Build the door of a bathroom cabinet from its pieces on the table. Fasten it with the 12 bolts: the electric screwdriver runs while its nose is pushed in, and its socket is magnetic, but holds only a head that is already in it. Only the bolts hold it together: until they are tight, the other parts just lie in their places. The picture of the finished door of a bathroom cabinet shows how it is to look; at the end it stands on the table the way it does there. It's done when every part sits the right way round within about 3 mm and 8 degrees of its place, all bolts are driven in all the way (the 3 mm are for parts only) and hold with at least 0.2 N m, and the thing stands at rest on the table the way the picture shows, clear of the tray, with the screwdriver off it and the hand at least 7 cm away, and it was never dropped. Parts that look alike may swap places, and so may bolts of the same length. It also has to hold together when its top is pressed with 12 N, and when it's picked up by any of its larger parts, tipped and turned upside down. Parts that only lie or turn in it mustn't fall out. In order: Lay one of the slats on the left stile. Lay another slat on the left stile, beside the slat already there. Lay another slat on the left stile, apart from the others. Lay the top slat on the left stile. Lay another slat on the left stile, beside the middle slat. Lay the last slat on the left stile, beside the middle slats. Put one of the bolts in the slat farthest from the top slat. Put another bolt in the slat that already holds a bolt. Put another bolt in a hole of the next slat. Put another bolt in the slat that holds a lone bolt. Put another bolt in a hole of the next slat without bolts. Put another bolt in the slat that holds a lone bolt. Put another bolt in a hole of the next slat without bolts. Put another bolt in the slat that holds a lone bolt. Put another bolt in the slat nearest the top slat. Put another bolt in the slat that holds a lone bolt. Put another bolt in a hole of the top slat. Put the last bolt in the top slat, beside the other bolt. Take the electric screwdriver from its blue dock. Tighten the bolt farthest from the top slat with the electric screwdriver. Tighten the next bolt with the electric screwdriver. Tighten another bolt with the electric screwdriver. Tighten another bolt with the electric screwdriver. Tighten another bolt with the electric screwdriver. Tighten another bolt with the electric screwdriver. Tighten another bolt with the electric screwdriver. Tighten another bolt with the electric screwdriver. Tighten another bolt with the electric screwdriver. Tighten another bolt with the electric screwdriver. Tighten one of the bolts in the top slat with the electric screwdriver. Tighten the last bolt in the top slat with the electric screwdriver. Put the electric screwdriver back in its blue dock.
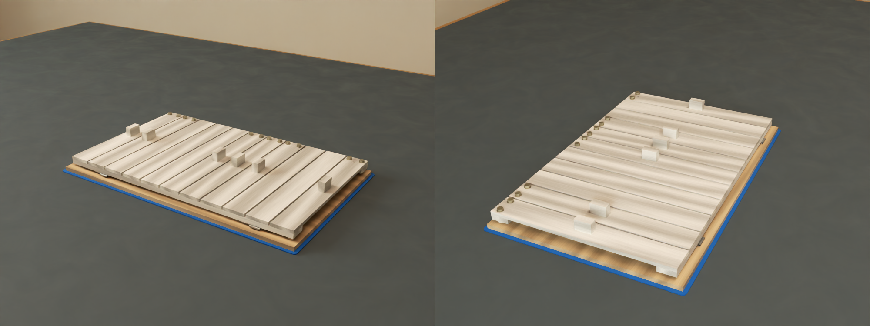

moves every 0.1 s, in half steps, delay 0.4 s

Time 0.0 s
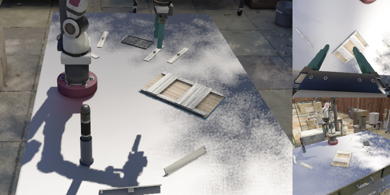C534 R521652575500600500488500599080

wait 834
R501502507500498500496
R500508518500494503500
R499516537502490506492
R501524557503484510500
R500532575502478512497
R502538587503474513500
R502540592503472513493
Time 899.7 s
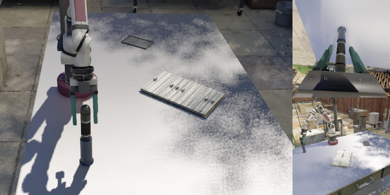C534 R463687499507594466598500521054

R487452553
R491462542
R495476528
R497488513
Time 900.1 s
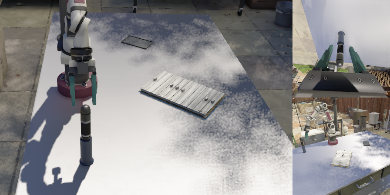C534 R460676511507593465598500521054

R498496504
R500500500500500500500
R500500500
hold
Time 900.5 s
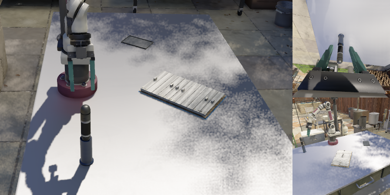C534 R459670517507594466598500521054

hold
hold
hold
hold
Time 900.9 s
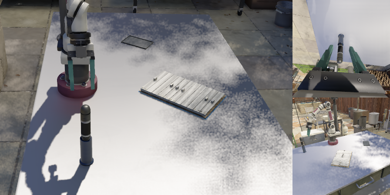C534 R459670517507594466598500521054

hold
hold
hold
hold
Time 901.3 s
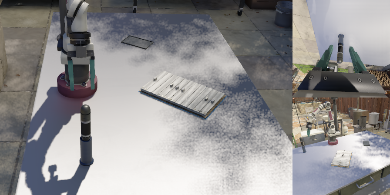C534 R459670517507594466598500521054

done
